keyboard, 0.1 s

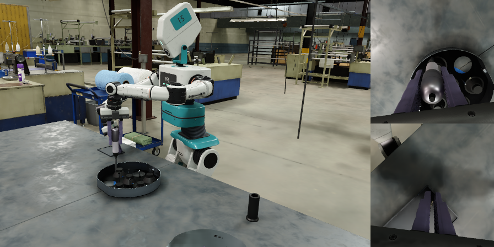R -368 630 1643, 34 94 -4, -10 0 -99, 8. L -324 479 1367, -1 100 -1, 95 1 32, 36. Base. Camera 1409, 1 27 96, 100 -3 0

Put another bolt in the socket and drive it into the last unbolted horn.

L> x35
